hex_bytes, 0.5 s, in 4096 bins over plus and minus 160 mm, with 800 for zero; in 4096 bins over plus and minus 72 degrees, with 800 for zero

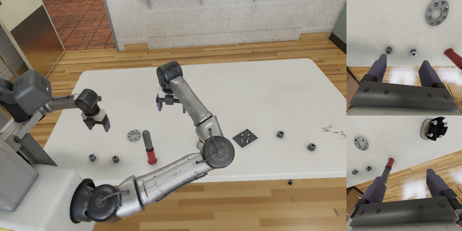R -41 616 644, 0 100 0, 98 0 -18, 94. L -404 746 669, 0 100 0, 98 1 -19, 75. Base. Camera 940, -4 72 69, 100 6 0

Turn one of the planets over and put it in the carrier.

80080080080080080000057CA67BD180080484786D800800800
